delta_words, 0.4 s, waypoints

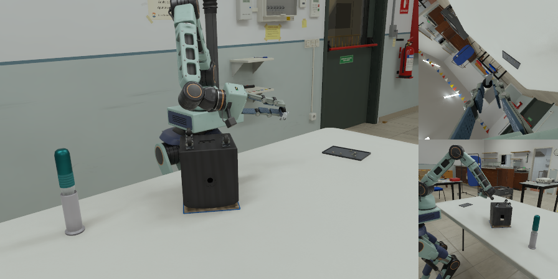R 201 233 1119, 94 22 27, -31 87 39, 23. Base. Camera 1216, -1 28 96, 100 5 0

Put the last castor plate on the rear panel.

R left 58 up 25 near 42 tipaway 23 cw 10 tipleft 5 close 23 B500500500
